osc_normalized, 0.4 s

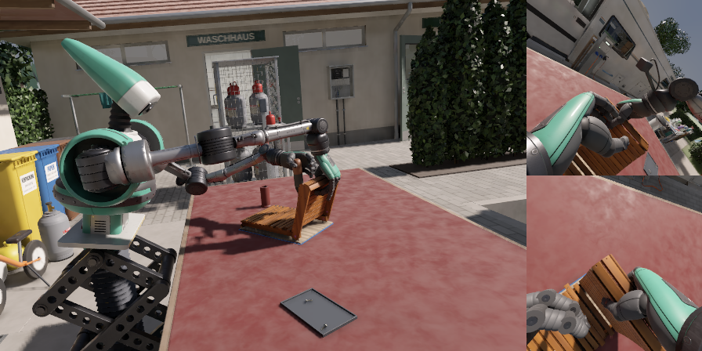R 675 -21 145, -40 31 -86, 78 -39 -50, 0, tips 29 41 123, 20 51 124, 4 46 124, -12 42 119, -27 84 110. L 643 40 222, -6 -98 -17, -100 6 4, 41, tips 20 -16 124, 21 -72 126, 4 -72 125, -12 -73 121, -30 -74 109. Base. Camera 358 -1144 481, 12 97 -22, 99 -14 -9

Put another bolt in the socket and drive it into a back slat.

[0.000, 0.000, 0.000, 0.000, 0.000, 0.000, 1.00, 0.000, 0.000, 0.000, 0.000, 0.000, 0.000, 0.000, 0.000, 0.000, 0.000, 0.000, 0.000, 0.000, 0.000, 0.000, 0.000, 0.000, 0.000, 0.000, 0.000, 0.000, 0.46, 0.000, 0.000, 0.000, 0.000, 0.000, 0.000, 0.000, 0.000, 0.000, 0.000, 0.000, 0.000, 0.000, 0.000, 0.000, 0.000, 0.000, 0.000]
